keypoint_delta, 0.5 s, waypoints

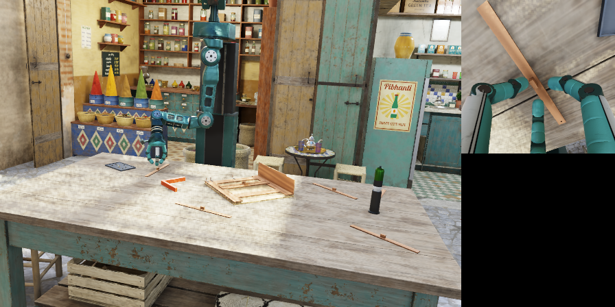R -370 558 2058, -1 100 0, -24 0 97, 34, tips 0 -25 152, 22 13 153, -22 13 153. Base. Camera 605, 1 23 97, 100 -5 0

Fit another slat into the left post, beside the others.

R501522499501499496499499504t500500500i500500500m500500500 B500500500
